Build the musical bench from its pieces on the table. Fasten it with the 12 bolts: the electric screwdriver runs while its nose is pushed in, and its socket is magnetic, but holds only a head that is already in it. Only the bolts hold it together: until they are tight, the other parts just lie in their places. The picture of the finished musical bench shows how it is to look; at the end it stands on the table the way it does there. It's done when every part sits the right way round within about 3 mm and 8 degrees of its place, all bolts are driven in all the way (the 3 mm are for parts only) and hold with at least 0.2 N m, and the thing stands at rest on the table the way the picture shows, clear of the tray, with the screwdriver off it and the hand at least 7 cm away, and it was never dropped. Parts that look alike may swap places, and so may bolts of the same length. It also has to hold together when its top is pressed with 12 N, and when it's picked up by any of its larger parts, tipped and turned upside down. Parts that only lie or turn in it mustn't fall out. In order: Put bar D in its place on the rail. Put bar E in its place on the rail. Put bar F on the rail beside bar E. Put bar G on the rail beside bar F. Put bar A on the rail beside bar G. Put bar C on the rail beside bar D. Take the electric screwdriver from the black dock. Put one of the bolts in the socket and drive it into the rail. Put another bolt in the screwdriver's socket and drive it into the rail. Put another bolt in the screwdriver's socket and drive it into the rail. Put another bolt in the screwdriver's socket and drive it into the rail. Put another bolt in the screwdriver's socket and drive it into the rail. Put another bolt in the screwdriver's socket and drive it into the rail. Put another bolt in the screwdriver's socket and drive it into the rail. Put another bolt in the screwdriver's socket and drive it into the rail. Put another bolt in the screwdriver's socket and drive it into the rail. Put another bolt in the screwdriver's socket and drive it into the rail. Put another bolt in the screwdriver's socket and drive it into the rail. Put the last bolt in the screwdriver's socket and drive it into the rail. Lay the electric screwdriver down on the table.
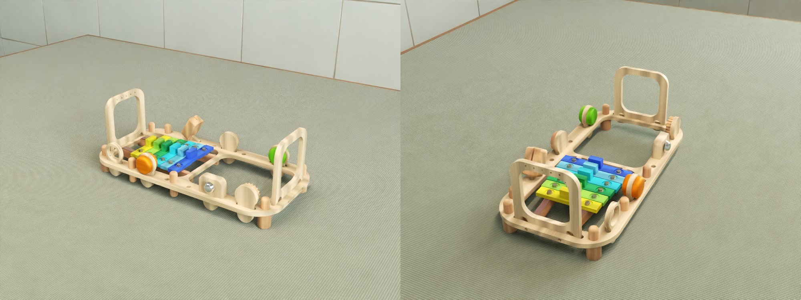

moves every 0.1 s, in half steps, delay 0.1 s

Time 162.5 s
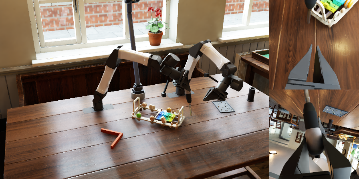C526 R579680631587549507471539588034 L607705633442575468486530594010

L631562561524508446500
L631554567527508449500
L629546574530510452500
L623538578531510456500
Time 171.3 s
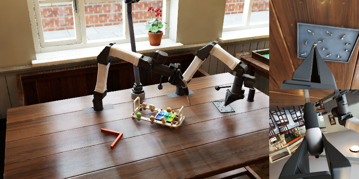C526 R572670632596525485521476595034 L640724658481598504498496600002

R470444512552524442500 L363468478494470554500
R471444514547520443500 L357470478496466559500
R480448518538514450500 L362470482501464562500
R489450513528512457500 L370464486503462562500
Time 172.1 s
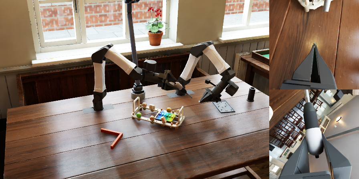C526 R566675637596507473525432569034 L598713650428567481463486592002

L460476497
L472482497
L484488500503500503500
hold
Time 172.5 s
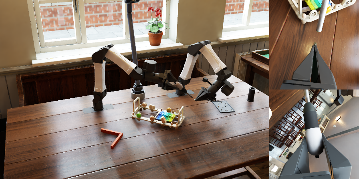C526 R566675637596507473525432569034 L593710650426564481462483591002

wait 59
R506444500
hold
hold
hold
hold
hold
hold
hold
hold
hold
hold
hold
hold
hold
hold
hold
hold
hold
hold
hold
hold
hold
hold
hold
hold
hold
hold
L495494497
L493490496500500500500
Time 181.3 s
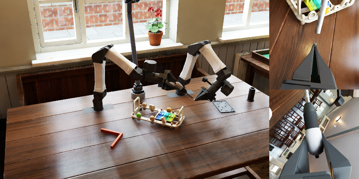C526 R566675637596507473525432569034 L592710650426564481462483591002

L490486494
L490482493498500499500
L489482491
L490484493498502499500
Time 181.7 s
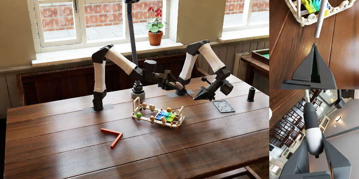C526 R566675637596507473525432569034 L591708649426565481462483591002

L492488494
hold
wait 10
L498494499498498501500
L495492497
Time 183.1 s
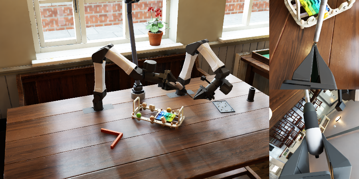C526 R566675637596507473525432569034 L590707648426565482463484591002

L493492496
R506444500 L495492497
hold
R504446501 L498492499
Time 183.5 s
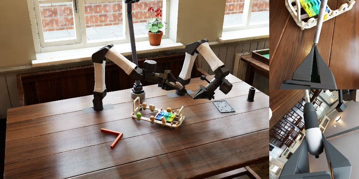C526 R566675637596507473525432569034 L589706648426565481462484591002

R504448501
R505452503497500482500 L495492497
R505456503498498484500 L495490497499498502500
R505458505 L493492498
R506458507500498484500 L491492498499500504500
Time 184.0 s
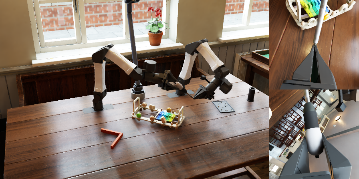C526 R566675637596507473524432569034 L589706648427565480462485591002

R507460509500498485500 L489492499
R507460510500496485500 L487492497
L489492497500498506500
R508460512 L489490497499498504500
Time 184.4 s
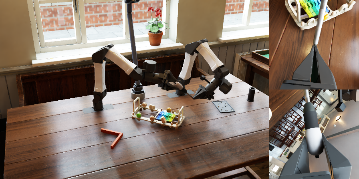C526 R566675637596507473524432569034 L589707648426565481462484591002

R508456514503500487500 L487490499496496495500
R510452514509504489500 L488492501498492484500
R510448514517510493500 L488490501495486474500
R510448512521514494500 L487488499492482471500
